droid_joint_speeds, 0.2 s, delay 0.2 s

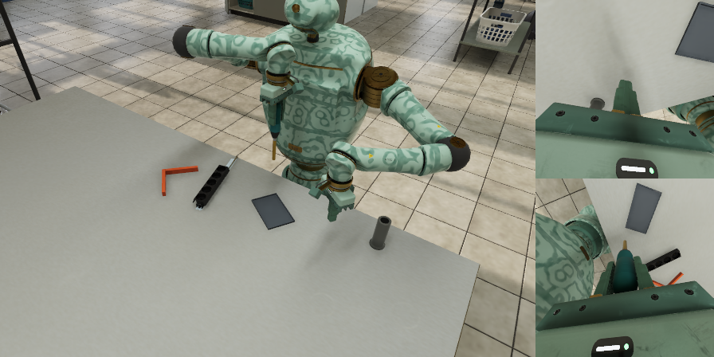R joints 121 11 -82 116 149 -111 57, 325 10 298, 0 0 -100, 100 -8 0, 32. L joints 80 62 -76 121 115 -111 -123, 431 278 112, 0 0 -100, -59 -81 0, 0. Torso joints 258. Base. Camera 1177 514 866, -66 -41 -63, -54 84 3

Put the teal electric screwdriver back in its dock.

[0.00, -0.02, -0.01, -0.02, 0.00, 0.00, 0.00, 0.80, -0.01, 0.01, 0.01, -0.01, -0.01, 0.01, -0.03, 1.00, 0.000, 0.005, 0.268, -0.01]
